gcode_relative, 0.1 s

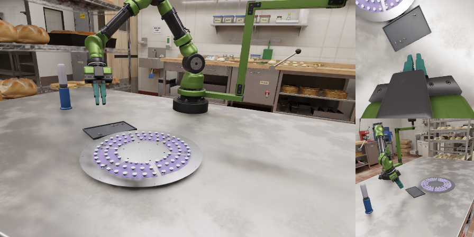R 354 -222 77, 30 31 -90, 73 -68 0, 11. Camera 933 319 263, -88 -36 -30, -39 92 5

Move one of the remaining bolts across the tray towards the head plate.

G91 G1 X4.9 Y12.7 Z-4.2 A1.6 B-1.1 C9.5 S10.8
